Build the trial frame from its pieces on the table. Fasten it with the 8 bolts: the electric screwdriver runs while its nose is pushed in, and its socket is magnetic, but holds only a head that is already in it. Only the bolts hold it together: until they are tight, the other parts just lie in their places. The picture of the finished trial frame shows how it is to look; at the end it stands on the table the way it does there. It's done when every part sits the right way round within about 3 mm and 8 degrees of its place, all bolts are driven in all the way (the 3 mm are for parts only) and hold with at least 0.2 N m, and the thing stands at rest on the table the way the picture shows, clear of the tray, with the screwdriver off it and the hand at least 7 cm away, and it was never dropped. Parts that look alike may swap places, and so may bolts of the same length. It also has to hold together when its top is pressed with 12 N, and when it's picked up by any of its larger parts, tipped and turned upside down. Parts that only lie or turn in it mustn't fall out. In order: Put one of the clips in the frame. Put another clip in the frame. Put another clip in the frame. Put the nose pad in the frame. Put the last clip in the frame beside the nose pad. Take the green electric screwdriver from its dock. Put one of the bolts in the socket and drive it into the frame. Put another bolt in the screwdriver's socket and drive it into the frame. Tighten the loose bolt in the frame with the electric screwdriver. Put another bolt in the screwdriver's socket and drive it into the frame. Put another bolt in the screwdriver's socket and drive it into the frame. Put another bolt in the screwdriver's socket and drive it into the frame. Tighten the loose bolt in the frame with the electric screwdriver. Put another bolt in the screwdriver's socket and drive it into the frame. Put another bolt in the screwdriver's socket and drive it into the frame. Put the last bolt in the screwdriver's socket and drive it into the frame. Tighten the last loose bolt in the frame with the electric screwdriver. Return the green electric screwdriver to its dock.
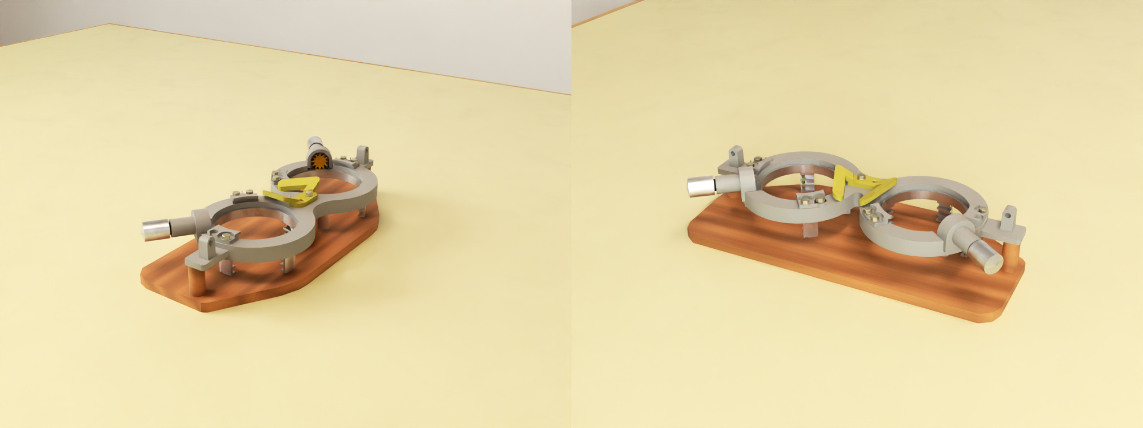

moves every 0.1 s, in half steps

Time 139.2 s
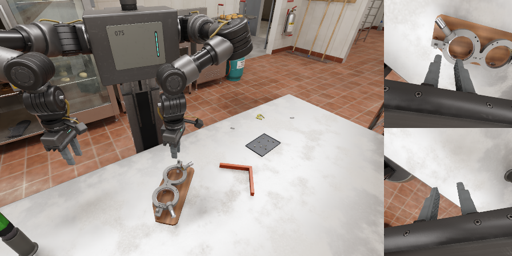C536 R402615370501600500491500400032e346523370 L483630391498600499475499403024e532535418

R502474501 L502474501
R500490500 L500490500
R498498499
hold
hold
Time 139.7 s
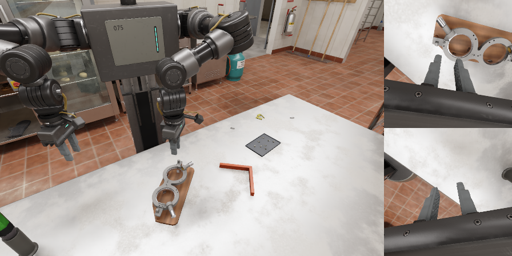C536 R402611370501600500491500400032e346520371 L483627391498600500476499403024e532532418

hold
hold
hold
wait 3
E512499
E538495
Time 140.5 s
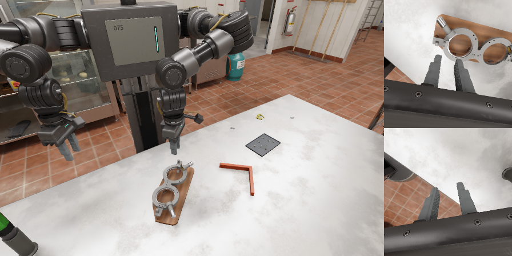C536 R402611370501600500491500400032e346520371 L483627391498600500476499403024e532532418

E568492
E586489
E582490
E558493
hold
